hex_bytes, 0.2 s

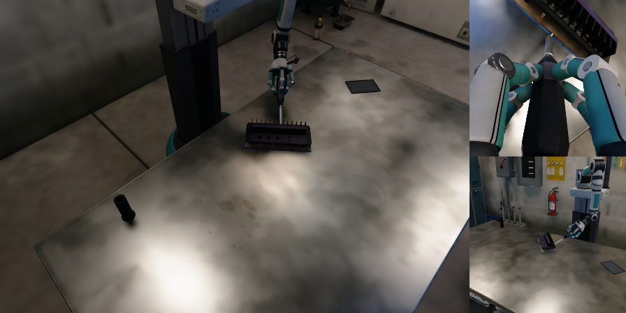R 196 880 1125, -2 59 -81, -95 23 20, 26, tips 0 -21 144, 20 -7 144, 12 16 145, -13 18 145, -21 -7 145. Base. Camera 973, -1 76 65, 100 1 0

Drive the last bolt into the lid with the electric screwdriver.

800800800800800800EDD80080080080E8008018008008008008008008018007F3800800800
